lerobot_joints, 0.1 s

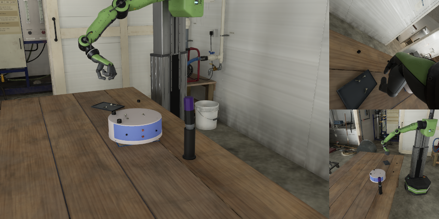R joints -54 65 33 70 31, 74 -668 142, 19 -16 -97, 83 55 7, 4, tips 18 33 106, 18 61 108, 6 43 74, -10 40 66. Torso joints 822. Base. Camera 1422 -1626 508, -66 68 -31, 72 70 -1
{"j1.pos": -53.8, "j2.pos": 64.6, "j3.pos": 33.3, "j4.pos": 69.6, "j5.pos": 31.0, "grip.pos": 4, "thumb_x.pos": 17.5, "thumb_y.pos": 33.4, "thumb_z.pos": 106.3, "index_x.pos": 18.4, "index_y.pos": 60.8, "index_z.pos": 108.1, "middle_x.pos": 5.8, "middle_y.pos": 43.5, "middle_z.pos": 74.5, "ring_x.pos": -10.1, "ring_y.pos": 40.2, "ring_z.pos": 66.1, "t1.pos": 821.9, "forward.pos": 0.0, "left.pos": 0.0, "turn_left.pos": 0.0}

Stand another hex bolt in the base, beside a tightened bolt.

{"j1.pos": -53.8, "j2.pos": 64.6, "j3.pos": 33.2, "j4.pos": 69.7, "j5.pos": 31.0, "grip.pos": 4, "thumb_x.pos": 17.6, "thumb_y.pos": 32.6, "thumb_z.pos": 107.0, "index_x.pos": 18.3, "index_y.pos": 60.8, "index_z.pos": 108.2, "middle_x.pos": 5.7, "middle_y.pos": 43.5, "middle_z.pos": 74.6, "ring_x.pos": -10.1, "ring_y.pos": 40.2, "ring_z.pos": 66.2, "t1.pos": 805.4, "forward.pos": 0.0, "left.pos": 0.0, "turn_left.pos": 0.0}
